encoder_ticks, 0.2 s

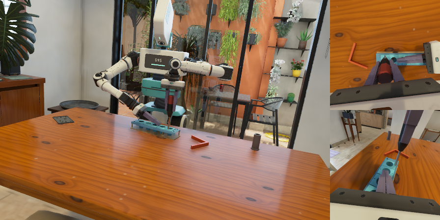R joints 58 26 -89 91 -65 33 -66, 378 129 65, -14 86 -49, 99 17 1, 0. L joints 87 50 -83 115 -90 95 66, 410 207 177, 0 0 -100, 2 -100 0, 35. Torso joints 355. Base. Camera 1725 634 500, -92 -32 -23, -35 93 10
2705,2341,1030,3087,1305,2428,1295,0,3039,2620,1100,3356,1022,3127,2796,35,355,0,0,2048

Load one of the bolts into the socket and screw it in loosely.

2705,2341,1029,3086,1303,2427,1296,5,3040,2614,1100,3354,1024,3130,2800,0,355,0,0,2048
